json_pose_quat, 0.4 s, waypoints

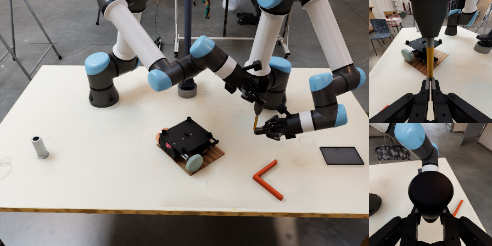R 432 260 289, 14 77 -63, 98 -17 0, 33. L 436 288 135, -16 -90 -41, -98 17 0, 3. Camera 1334 13 937, -76 -2 -65, -2 100 0
{"right": {"position": [0.432, 0.260, 0.289], "rotation": [0.278, -0.690, -0.580, -0.332], "gripper": 0.033}, "left": {"position": [0.436, 0.288, 0.135], "rotation": [0.414, 0.539, -0.644, 0.351], "gripper": 0.003}}

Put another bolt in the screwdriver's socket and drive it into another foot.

{"right": {"position": [0.432, 0.260, 0.292], "rotation": [0.275, -0.691, -0.580, -0.332], "gripper": 0.023}, "left": {"position": [0.436, 0.288, 0.137], "rotation": [0.416, 0.538, -0.643, 0.353], "gripper": 0.000}}
